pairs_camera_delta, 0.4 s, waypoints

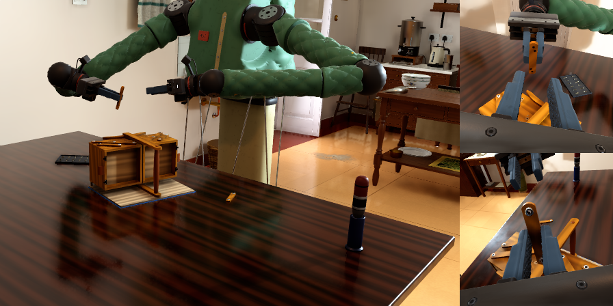R -370 -185 1805, 93 36 -11, -20 21 -96, 13. L -252 -202 1781, -97 9 24, 24 -5 97, 29. Camera 631, 5 -96 -27

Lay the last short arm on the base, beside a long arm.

R: position x=+0 y=+39 z=+2 rotation rx=+2.3 ry=-11.8 rz=+31.5 grip=-13 | L: position x=+67 y=+55 z=-2 rotation rx=-21.8 ry=+9.7 rz=-12.5 grip=+4
